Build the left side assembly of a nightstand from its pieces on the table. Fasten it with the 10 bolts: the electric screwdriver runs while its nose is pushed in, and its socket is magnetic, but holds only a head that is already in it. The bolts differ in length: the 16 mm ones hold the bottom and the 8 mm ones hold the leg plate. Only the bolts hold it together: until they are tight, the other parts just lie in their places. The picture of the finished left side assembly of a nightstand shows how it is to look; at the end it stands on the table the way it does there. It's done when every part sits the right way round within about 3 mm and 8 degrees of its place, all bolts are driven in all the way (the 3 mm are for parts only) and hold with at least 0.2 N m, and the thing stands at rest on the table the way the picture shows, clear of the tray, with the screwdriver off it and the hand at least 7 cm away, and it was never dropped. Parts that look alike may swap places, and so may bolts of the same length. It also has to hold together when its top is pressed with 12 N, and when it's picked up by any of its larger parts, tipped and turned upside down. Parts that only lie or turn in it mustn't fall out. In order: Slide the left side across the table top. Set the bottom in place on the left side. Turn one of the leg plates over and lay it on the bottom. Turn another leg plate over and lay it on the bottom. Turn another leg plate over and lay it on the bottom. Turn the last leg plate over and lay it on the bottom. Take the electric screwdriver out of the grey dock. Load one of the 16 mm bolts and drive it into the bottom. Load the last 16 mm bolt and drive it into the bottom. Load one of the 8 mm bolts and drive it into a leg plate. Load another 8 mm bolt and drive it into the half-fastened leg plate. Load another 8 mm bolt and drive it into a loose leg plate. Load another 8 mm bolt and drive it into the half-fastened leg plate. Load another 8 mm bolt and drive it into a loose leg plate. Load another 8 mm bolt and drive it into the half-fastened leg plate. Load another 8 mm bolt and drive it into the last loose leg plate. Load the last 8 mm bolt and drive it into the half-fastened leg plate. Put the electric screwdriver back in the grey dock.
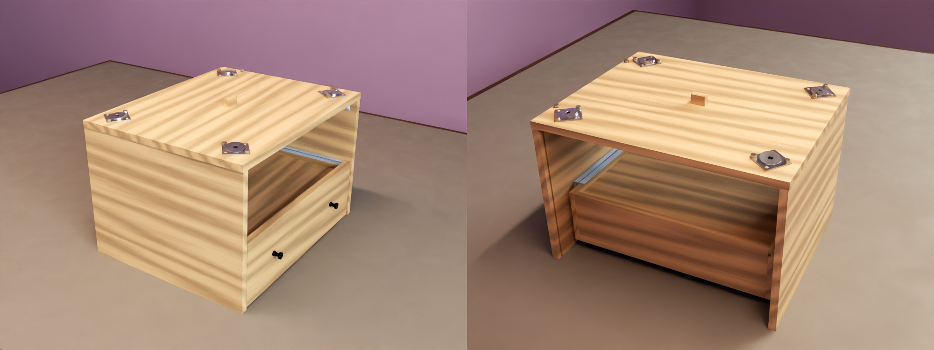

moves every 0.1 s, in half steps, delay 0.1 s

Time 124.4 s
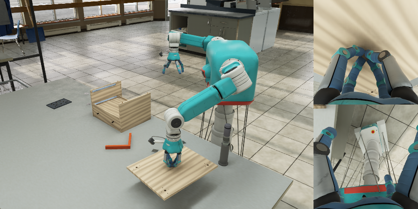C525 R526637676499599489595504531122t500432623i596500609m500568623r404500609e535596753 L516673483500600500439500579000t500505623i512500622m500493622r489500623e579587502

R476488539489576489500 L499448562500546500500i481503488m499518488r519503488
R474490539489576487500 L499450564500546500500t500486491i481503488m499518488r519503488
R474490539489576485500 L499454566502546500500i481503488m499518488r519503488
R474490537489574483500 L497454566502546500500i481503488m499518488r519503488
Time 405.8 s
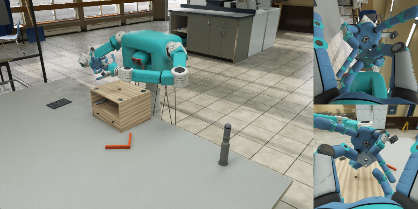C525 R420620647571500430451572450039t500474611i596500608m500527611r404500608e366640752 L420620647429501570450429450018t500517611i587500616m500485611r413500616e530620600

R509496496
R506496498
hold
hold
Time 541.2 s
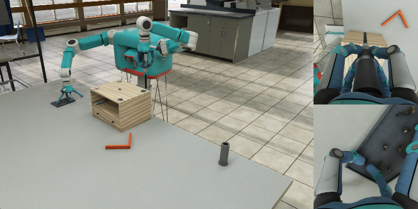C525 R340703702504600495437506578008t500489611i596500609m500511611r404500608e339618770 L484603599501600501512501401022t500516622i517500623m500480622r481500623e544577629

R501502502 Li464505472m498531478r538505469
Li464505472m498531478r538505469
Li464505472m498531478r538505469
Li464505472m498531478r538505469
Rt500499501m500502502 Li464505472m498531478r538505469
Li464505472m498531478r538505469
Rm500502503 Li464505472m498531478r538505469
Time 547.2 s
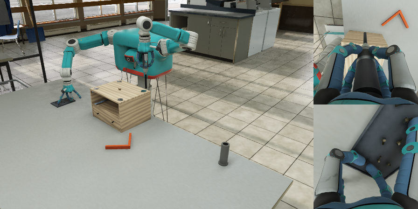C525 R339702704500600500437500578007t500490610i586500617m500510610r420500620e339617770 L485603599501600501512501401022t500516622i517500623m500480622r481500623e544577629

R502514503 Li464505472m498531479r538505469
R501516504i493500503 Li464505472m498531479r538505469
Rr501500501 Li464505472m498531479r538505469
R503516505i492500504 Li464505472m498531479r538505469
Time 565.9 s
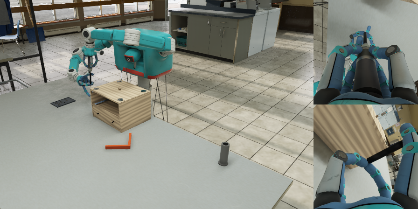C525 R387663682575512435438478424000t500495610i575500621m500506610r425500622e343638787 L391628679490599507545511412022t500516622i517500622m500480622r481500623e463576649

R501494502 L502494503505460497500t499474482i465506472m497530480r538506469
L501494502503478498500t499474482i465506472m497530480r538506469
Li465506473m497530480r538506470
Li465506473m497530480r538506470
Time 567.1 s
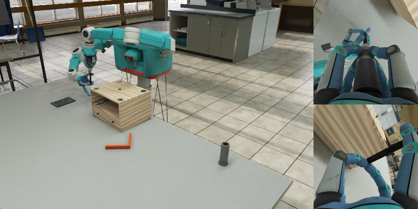C525 R387663682575512435438478424000t500495610i575500621m500506610r425500622e343638787 L390628679491599507572512431022t500516622i517500622m500480622r481500623e463574650

Ri504500498m500497498r496500498 Li465507473m497530480r538506470
R501498502t500502499i504500498r495500498 Li465507473m497530480r538506470
R501502502i505500498r495500498 Lt499474482i465507473m497530480r538506469
R499510503t500501499i504500498m500498499r496500498 Lt499474482i465507473m497530480r538506469
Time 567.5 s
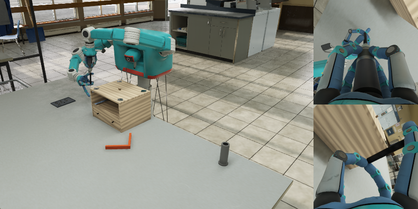C525 R387663682575512435438478424000t500494610i580500620m500506610r420500620e343638787 L390628679491599507572512431022t500516622i517500622m500480622r481500623e463575650

R498524504i503500498r497500498 Lt499474482i465507472m497530480r538506469
R498534504i502500498 Lt499474482i465507473m497530480r538506469
R499530506t500502499i503500498m500497498r498500498 Lt499474482i465507473m497530480r538506469
R499522506r498500499 Lt499474482i465507473m497530480r538506469
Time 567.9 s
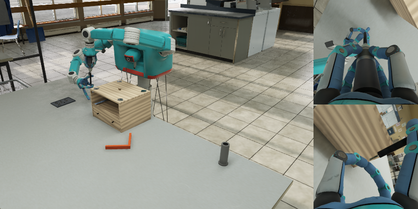C525 R386669682575512435438478424000t500495610i583500618m500505610r416500618e344641786 L390628679491599508572512431022t500516622i517500622m500480622r481500623e463575650

R501510504r498500499 Lt499474482i465507473m497530480r538506469
R503490501 L501496502t499474482i465507473m497530480r538506469
Ri501500500 Lt499474482i465507473m497530480r538506469
Lt499474482i465507473m497530480r538506469
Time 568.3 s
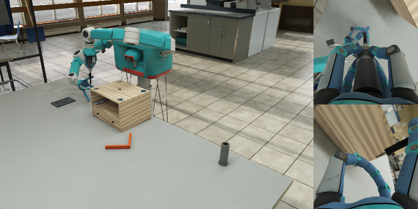C525 R386670682575512435438478424000t500495610i585500616m500505610r414500617e345642786 L390628679491599508572512431022t500516622i517500622m500480622r481500623e463575650

Lt499474482i465507473m497530480r538506469
Lt499474482i465507473m497530480r538506469
Lt499474482i465507473m497530480r538506469
Ri501500499 Lt499474482i465507473m497530480r538506469
R501498502 Lt499474482i465507473m497530480r538506469
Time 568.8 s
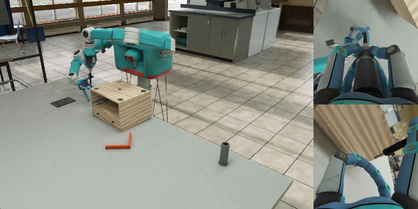C525 R386670682575512435438478424000t500495610i586500616m500505610r414500617e345642786 L390628679491599508572512431022t500516622i517500622m500480622r481500623e463575650

R501500502i500500499 Lt499474482i465507473m497530480r538506469
R501500502 Lt499474482i465507473m497530480r538506469
R498500501 Lt499474482i465507473m497530480r538506469
R498500501 Lt499474482i465507473m497530480r538506469
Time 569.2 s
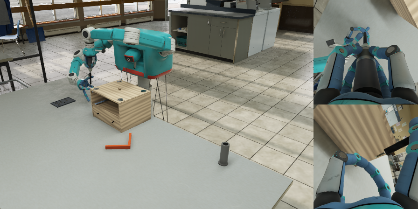C525 R386671683575512435438478424000t500495610i586500616m500505610r414500617e345642786 L390628679491599508572512431022t500516622i517500622m500480622r481500623e463575650

R501498502 Lt499474482i465507473m497530480r538506469
Lt499474482i465507473m497530480r538506469
Ri500500501 Lt499474482i465507473m497530480r538506469
Lt499474482i465507473m497530480r538506469
Lt499474482i465507473m497530480r538506469
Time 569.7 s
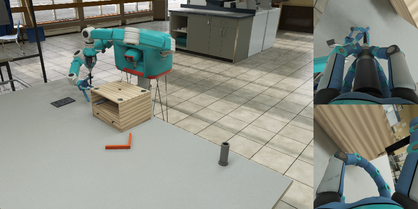C525 R386671683575512435438478424000t500495610i586500615m500505610r414500617e345643786 L390628679491599508572512431022t500516622i517500622m500480622r481500623e463575650

Lt499474482i465507473m497530480r538506469
Lt499474482i465507473m497530480r538506469
Lt499474482i465507473m497530480r538506469
Ri500500499 Lt499474482i465507473m497530480r538506469
Lt499474482i465507473m497530480r538506469
Lt499474482i465507473m497530480r538506469
Ri501500500 Lt499474482i465507473m497530480r538506469
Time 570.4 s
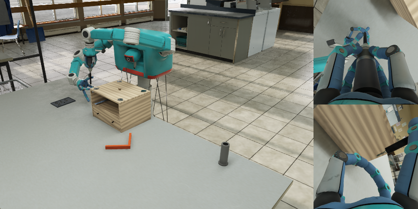C525 R386671683575512435438478424000t500495610i586500616m500505610r414500617e345643786 L390628679491599508572512431022t500516622i517500622m500480622r481500623e463575650

Lt499474482i465507473m497530480r538506469
Lt499474482i465507473m497530480r538506469
Lt499474482i465507473m497530480r538506469
Lt499474482i465507473m497530480r538506469
Lt499474482i465507473m497530480r538506469
Lt499474482i465507473m497530480r538506469
Ri500500499 Lt499474482i465507473m497530480r538506469
Lt499474482i465507473m497530480r538506469
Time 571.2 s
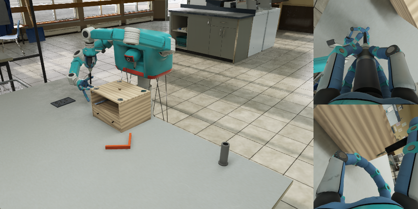C525 R386671683575512435438478424000t500495610i587500616m500505610r414500617e345643786 L390628679491599508572512431022t500516622i517500622m500480622r481500623e463575650

Ri500500499 Lt499474482i465507473m497530480r538506469
Ri501500500 Lt499474482i465507473m497530480r538506469
Lt499474482i465507473m497530480r538506469
Ri500500501 Lt499474482i465507473m497530480r538506469
Lt499474482i465507473m497530480r538506469
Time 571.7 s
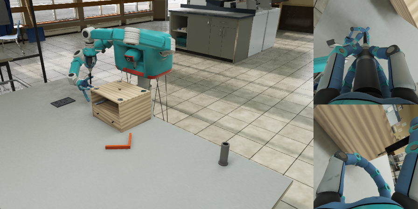C525 R386671683575512435438478424000t500495610i587500615m500505610r414500617e345643786 L390628679491599508572512431022t500516622i517500622m500480622r481500623e463575650

Ri501500499 Lt499474482i465507473m497530480r538506469
Ri503500498 Lt499474482i465507473m497530480r538506469
Lt499474482i465507473m497530480r538506469
Ri501500499 Lt499474482i465507473m497530480r538506469
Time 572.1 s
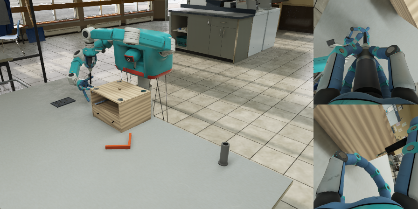C525 R386671683575512435438478424000t500495610i588500615m500505610r414500617e345643786 L390628679491599508572512431022t500516622i517500622m500480622r481500623e463575650

Ri501500499 Lt499474482i465507473m497530480r538506469
Lt499474482i465507473m497530480r538506469
Ri499500501 Lt499474482i465507473m497530480r538506469
Lt499474482i465507473m497530480r538506469
Ri498500501 Lt499474482i465507473m497530480r538506469
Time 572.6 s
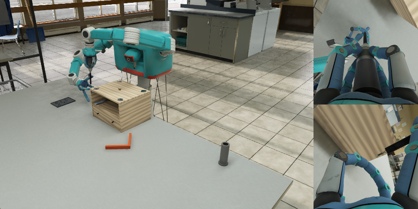C525 R386671683575512435438478424000t500495610i590500614m500505610r414500617e345643786 L390628679491599508572512431022t500516622i517500622m500480622r481500623e463575650

Ri501500499 Lt499474482i465507473m497530480r538506469
Lt499474482i465507473m497530480r538506469
Lt499474482i465507473m497530480r538506469
Lt499474482i465507473m497530480r538506469
Lt499474482i465507473m497530480r538506469
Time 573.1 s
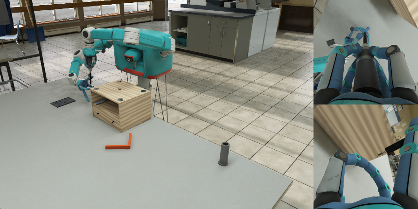C525 R386671683575512435438478424000t500495610i587500616m500505610r414500617e345643786 L390628679491599508572512431022t500516622i517500622m500480622r481500623e463575650

Lt499474482i465507473m497530480r538506469
Lt499474482i465507473m497530480r538506469
Lt499474482i465507473m497530480r538506469
Lt499474482i465507473m497530480r538506469
Lt499474482i465507473m497530480r538506469
Lt499474482i465507473m497530480r538506469
Lt499474482i465507473m497530480r538506469
Lt499474482i465507473m497530480r538506469
Lt499474482i465507473m497530480r538506469
Lt499474482i465507473m497530480r538506469
Lt499474482i465507473m497530480r538506469
Lt499474482i465507473m497530480r538506469
Lt499474482i465507473m497530480r538506469
Lt499474482i465507473m497530480r538506469
Lt499474482i465507473m497530480r538506469
Lt499474482i465507473m497530480r538506469
Lt499474482i465507473m497530480r538506469
Lt499474482i465507473m497530480r538506469
Lt499474482i465507473m497530480r538506469
Lt499474482i465507473m497530480r538506469
R498494504 Lt499474482i465507473m497530480r538506469
R492490510i503500497 Lt499474482i465507473m497530480r538506469
R480484520498500501500t500499500m500500499r498500498 L503494501t499474482i465507473m497530480r538506469
R466480529498500504500t500497500i506500495m500503500r494500495 L504492499t499474482i465507473m497530480r538506469
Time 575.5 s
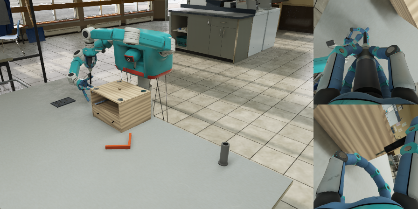C525 R385671683575512435438478424000t500495610i588500615m500505610r414500617e345642787 L390628679491599508572512431022t500516622i517500622m500480622r481500623e463575650

R455476534493498514500t500494501i506500495m500506501r490500493 L508484495t499474482i465507473m497530480r538507469
R452476536484494527500r492500494 L513476487t499474482i465507473m497530480r538507469
R453478531474488544500i503500497m500504501r495500496 L521466477t499474482i465507473m497530480r538507469
R456482524466484561500 L529460467t499474482i465507473m497530480r538507469
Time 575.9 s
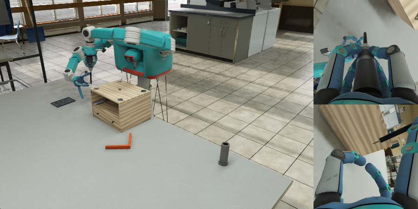C525 R376667690575516436443467425005t500490611i590500614m500509610r406500610e342636794 L392626678491599508572512431022t500516622i517500622m500480622r481500623e465574649

R459484517459480570500 L535460458i465507473m497530480r538507469
R461486514459474572500 L539464453i465507473m497530480r538507469
R461492509459470572500i504500497 L541468449i465507473m497530480r538507469
R461494506461466571500 L543470448i465507473m497530480r538507469
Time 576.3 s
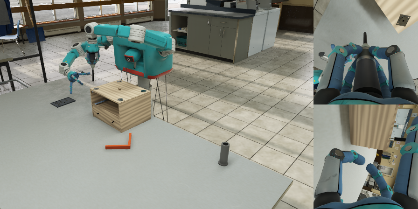C525 R366665694571535440481427435008t500489611i589500614m500511611r404500609e339629796 L399619669491599508572512431022t500516622i517500622m500480622r481500623e472570643

R463496505462460570500i504500496 L543470448i465507473m497530480r538507469
R463496502465456571500i503500497 L544472450i465507473m497530480r538507469
R464498500466454568500i503500497 L543474448t499475483i465507473m497530480r538507469
R464500500467450567500i502500498 L543474448499500498500i465507473m497530480r538507469
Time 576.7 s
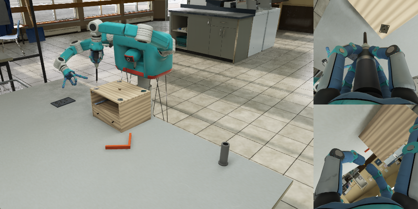C525 R358665695565553446533416458008t500489611i592500612m500511611r404500609e338624794 L406614659491599508572512431022t500516622i517500622m500480622r481500623e483568637

R466504499471444565500 L543476448t499474482i465507473m497530480r538507469
R465506497473440561500 L543476448498500497500t499474482i465507473m497530480r538507469
R465508494474438560500 L543480445496500498500t499474482i465507473m497530480r538507469
R467510493478436557500i504500497 L543482445496500498500i465507473m497530480r538507469
